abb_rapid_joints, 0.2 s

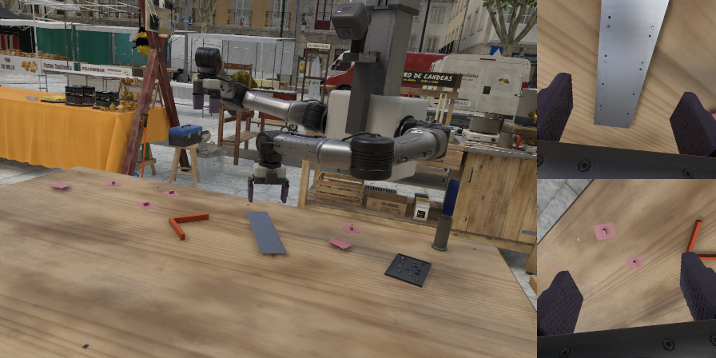R joints 104 71 -76 105 -78 115 -143, 434 -427 343, 0 0 -100, 0 100 0, 94. L joints 89 10 -95 101 88 -86 149, 440 -55 116, 0 0 -100, -85 52 0, 94. Torso joints 230. Base. Camera 1205 756 501, -66 -70 -28, -74 66 9
T_ROB_R: MoveAbsJ [104.1,71.3,-75.9,105.1,-77.5,115.1,-142.8], vmax, fine, tool0;
T_ROB_R: g_MoveTo 94.0;
T_ROB_L: MoveAbsJ [88.6,10.1,-94.6,100.9,87.8,-85.6,149.2], vmax, fine, tool0;
T_ROB_L: g_MoveTo 94.0;
Set_torso [230.0];
Set_base [0.0,0.0,0.0];

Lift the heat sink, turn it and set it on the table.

T_ROB_L: MoveAbsJ [85.7,10.3,-96.5,99.8,84.7,-83.6,148.5], vmax, fine, tool0;
Set_base [-0.1,0.0,0.0];
